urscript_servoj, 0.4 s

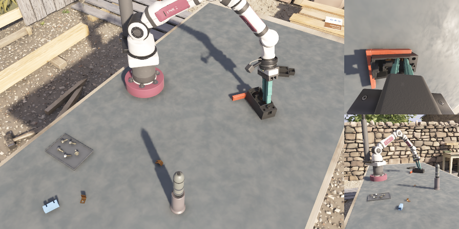R joints 19 51 83 -38 45 -18, 465 -230 50, 7 -31 -95, 11 -94 32, 12. Camera -66 -1007 880, 13 67 -73, 98 -18 0
servoj([0.3324, 0.8952, 1.4514, -0.6587, 0.7824, -0.3127])
rq_move(216)

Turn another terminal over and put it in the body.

servoj([0.3305, 0.8802, 1.4587, -0.6573, 0.7912, -0.3185])
